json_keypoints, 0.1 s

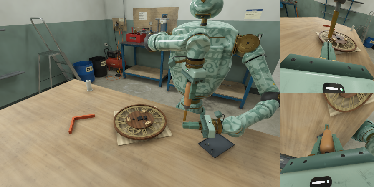R 529 61 274, -1 0 -100, -78 -63 1, 34. L 526 67 100, 35 -93 -10, -94 -35 0, 2. Base. Camera 1099 160 578, -75 -45 -49, -51 86 -1
{"right": {"points": [529.4, 61.5, 393.7, 549.7, 78.1, 273.6, 507.6, 44.3, 273.9]}, "left": {"points": [484.8, 178.7, 111.7, 516.1, 62.9, 99.7, 536.6, 70.5, 99.8]}, "base": [0.0, 0.0, 0.000]}

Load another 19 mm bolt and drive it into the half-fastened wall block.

{"right": {"points": [529.1, 61.2, 394.7, 545.7, 74.7, 274.6, 511.2, 47.0, 274.8]}, "left": {"points": [484.8, 178.3, 111.8, 516.9, 62.8, 99.7, 535.8, 69.9, 99.8]}}
